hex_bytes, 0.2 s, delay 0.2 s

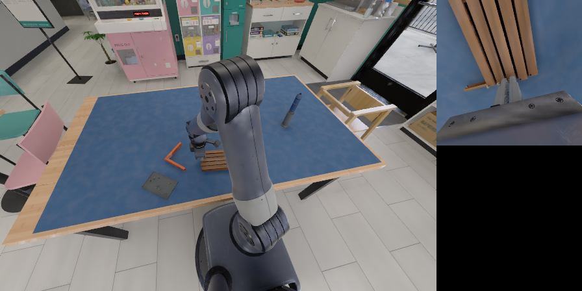R -85 645 405, 0 100 0, 11 0 -99, 6. Base. Camera 687, 0 80 60, 100 0 0

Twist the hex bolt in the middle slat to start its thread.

800800800800800800F85800800800
